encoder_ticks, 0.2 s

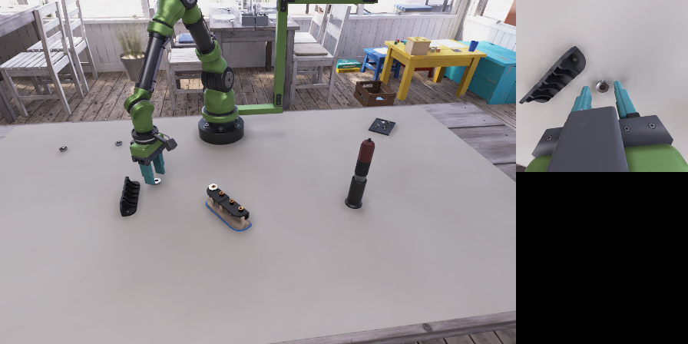R joints 33 24 -4 122 -7 40 65, 278 -209 29, 0 0 -100, -90 43 0, 44. Camera 1067 -12 604, -80 11 -60, 13 99 1
2423,2319,1997,3438,1967,2502,2791,44

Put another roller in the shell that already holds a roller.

2424,2336,1998,3442,1977,2478,2795,36
